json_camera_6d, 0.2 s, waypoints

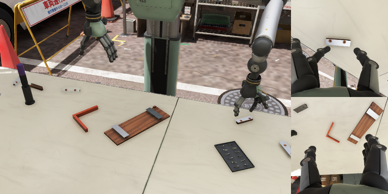R -204 -181 1147, -1 83 56, 95 17 -24, 126, tips 0 -75 145, 23 74 147, 0 74 147, -23 74 147. L 462 61 1253, 0 83 56, -93 21 -30, 64, tips 0 49 148, 23 -98 133, 0 -33 148, -23 -98 133. Base. Camera 808, 1 -83 -56
{"right": {"position": [-0.204, -0.181, 1.147], "rotation": [0.297, -0.530, 0.794, 0.955, 0.171, -0.243], "gripper": 0.126, "thumb": [0.000, -0.075, 0.145], "index": [0.023, 0.074, 0.147], "middle": [0.000, 0.074, 0.147], "ring": [-0.023, 0.074, 0.147]}, "left": {"position": [0.462, 0.061, 1.253], "rotation": [0.369, 0.520, -0.770, -0.929, 0.210, -0.304], "gripper": 0.064, "thumb": [0.000, 0.049, 0.148], "index": [0.023, -0.098, 0.133], "middle": [0.000, -0.033, 0.148], "ring": [-0.023, -0.098, 0.133]}, "base": [0.000, 0.000, 0.000]}

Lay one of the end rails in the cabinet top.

{"right": {"position": [-0.205, -0.181, 1.148], "rotation": [0.298, -0.530, 0.794, 0.955, 0.171, -0.244], "gripper": 0.126, "thumb": [0.000, -0.075, 0.145], "index": [0.023, 0.074, 0.147], "middle": [0.000, 0.074, 0.147], "ring": [-0.023, 0.074, 0.147]}, "left": {"position": [0.461, 0.063, 1.255], "rotation": [0.377, 0.521, -0.766, -0.926, 0.215, -0.310], "gripper": 0.074, "thumb": [0.000, 0.058, 0.145], "index": [0.023, -0.103, 0.129], "middle": [0.000, -0.057, 0.146], "ring": [-0.023, -0.103, 0.129]}, "base": [0.000, 0.000, 0.000]}
